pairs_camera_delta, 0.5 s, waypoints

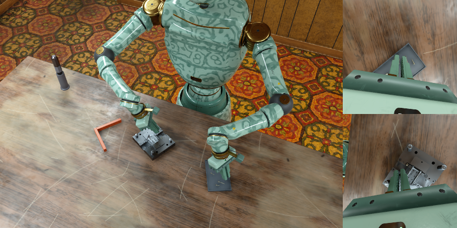R -68 69 1529, 48 59 65, -10 77 -63, 6. L 223 252 1396, 23 79 56, -76 51 -40, 7. Base. Camera 1279, -2 -63 -77

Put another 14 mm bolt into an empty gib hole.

R: position x=+1 y=+5 z=+7 rotation rx=-0.4 ry=-0.7 rz=+0.6 grip=-6 | L: position x=-1 y=+12 z=+13 rotation rx=+0.1 ry=+0.5 rz=+0.6 grip=+1 | base forward=+0 left=+0 turn_left=+0.0
